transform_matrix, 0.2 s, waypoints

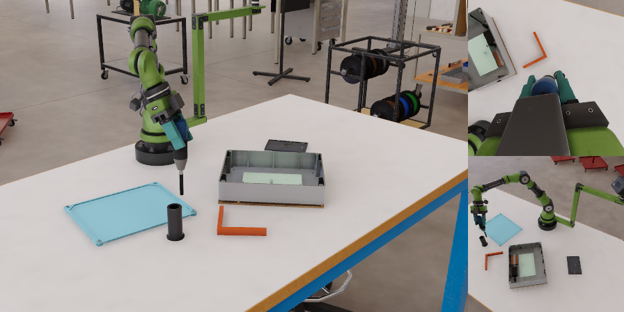R 449 -266 259, 42 21 -88, 45 -89 1, 42. Camera 1523 -1155 803, -65 65 -39, 71 71 0
matrix: 0.786 0.455 0.420 0.449 0.406 -0.891 0.205 -0.266 0.467 0.009 -0.884 0.259; gripper: 0.042

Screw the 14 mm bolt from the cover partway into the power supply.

matrix: 0.776 0.479 0.409 0.430 0.424 -0.878 0.223 -0.225 0.466 0.000 -0.885 0.236; gripper: 0.001
